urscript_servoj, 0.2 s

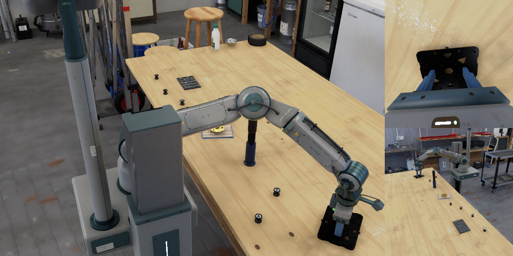R joints 105 66 -37 67 50 61 -11, -283 -566 33, 10 -12 -99, -64 75 -15, 68. Torso joints 492. Base. Camera -995 210 1006, 79 -30 -54, -36 -93 -1
servoj([1.8385, 1.1594, -0.6504, 1.1617, 0.8783, 1.0606, -0.1911])
rq_move(97)
set_torso([0.492])
set_base([0.000, 0.000, 0.0000])

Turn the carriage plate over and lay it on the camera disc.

servoj([1.8402, 1.1655, -0.6480, 1.1584, 0.8799, 1.0573, -0.1914])
set_base([0.000, 0.000, 0.0004])
